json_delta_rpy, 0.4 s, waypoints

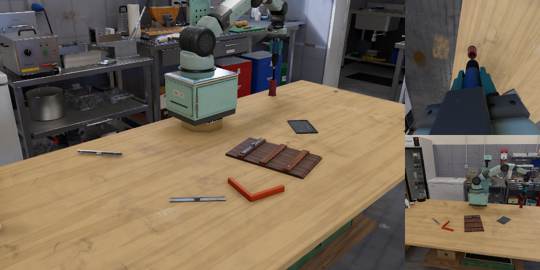R -83 602 248, 0 1 -100, 91 42 0, 36. Camera 1220 -1065 647, -69 60 -40, 66 75 0

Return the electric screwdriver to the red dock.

{"arm": {"position": {"x": 2.5, "y": -1.9, "z": -40.8}, "grip": 0.00}}
